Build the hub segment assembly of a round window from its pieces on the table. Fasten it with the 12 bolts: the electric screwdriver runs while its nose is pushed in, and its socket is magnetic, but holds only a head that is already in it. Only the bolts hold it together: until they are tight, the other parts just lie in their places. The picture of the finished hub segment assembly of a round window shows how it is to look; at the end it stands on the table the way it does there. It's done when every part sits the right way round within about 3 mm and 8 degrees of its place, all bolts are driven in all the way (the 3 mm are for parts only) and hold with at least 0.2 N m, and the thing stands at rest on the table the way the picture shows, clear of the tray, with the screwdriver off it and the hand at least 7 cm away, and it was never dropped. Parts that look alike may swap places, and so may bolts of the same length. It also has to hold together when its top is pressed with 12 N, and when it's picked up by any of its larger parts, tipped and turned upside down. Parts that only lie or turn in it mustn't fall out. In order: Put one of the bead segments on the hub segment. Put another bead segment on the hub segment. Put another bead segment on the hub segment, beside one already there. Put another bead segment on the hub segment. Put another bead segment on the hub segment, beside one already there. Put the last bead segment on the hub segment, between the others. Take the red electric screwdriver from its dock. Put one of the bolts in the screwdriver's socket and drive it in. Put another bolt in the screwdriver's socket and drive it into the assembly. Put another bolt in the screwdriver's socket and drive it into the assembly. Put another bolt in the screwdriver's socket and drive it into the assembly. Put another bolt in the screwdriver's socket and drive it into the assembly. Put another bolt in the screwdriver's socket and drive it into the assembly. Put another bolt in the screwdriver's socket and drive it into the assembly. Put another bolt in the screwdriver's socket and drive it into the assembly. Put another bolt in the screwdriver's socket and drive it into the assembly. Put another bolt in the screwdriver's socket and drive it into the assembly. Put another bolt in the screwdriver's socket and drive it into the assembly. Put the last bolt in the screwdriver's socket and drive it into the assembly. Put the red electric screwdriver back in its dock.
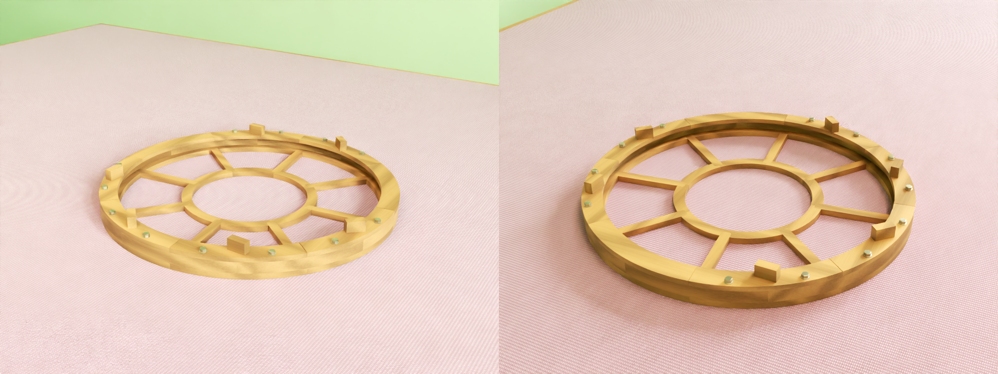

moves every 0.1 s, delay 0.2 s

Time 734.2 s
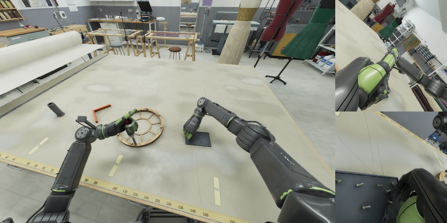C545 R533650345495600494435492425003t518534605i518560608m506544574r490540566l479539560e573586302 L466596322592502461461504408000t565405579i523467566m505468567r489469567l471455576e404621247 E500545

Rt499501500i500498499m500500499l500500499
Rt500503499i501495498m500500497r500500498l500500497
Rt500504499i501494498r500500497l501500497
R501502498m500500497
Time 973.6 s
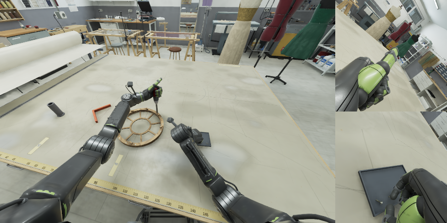C545 R530643333503600501584497555002t518535606i518559608m506543574r490540566l479539559e550626262 L494596389598503481481504402000t565405579i523467564m505470564r489470565l472455576e432598300 E500545

L499506498
hold
L499507499
hold
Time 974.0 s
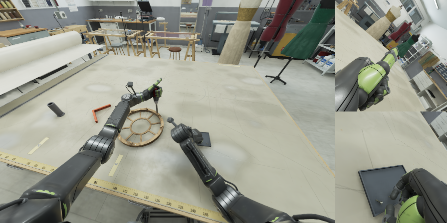C545 R530643333503600501584497555002t518535606i518559608m506543574r490540566l479539559e550626262 L494597389598504481481505402000t565405579i523467564m505470564r489470565l472455576e432598300 E500545

hold
hold
hold
hold
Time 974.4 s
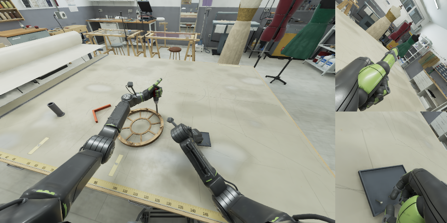C545 R530643333503600501584497555002t518535606i518559608m506543574r490540566l479539559e550626262 L494597389598504481481504402000t565405579i523467564m505470564r489470565l472455576e432597300 E500545

hold
hold
hold
L499506498
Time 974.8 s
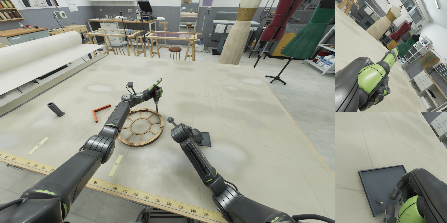C545 R530643333503600501584497555002t518535606i518559608m506543574r490540566l479539559e550626262 L494597389598504481481504402000t565405579i523467564m505470564r489470565l472455576e432597300 E500545

hold
L499506499
L499507499
hold
